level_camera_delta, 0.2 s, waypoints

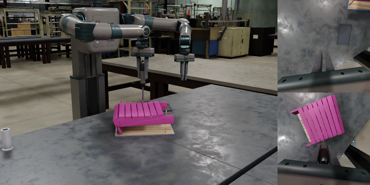R 20 327 1671, 0 100 0, -90 0 43, 30. L 305 402 1974, 0 100 0, -97 0 -23, 12. Base. Camera 582, 0 24 97, 100 1 0

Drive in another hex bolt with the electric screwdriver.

R500504501500500500470 L500500500 B500500500
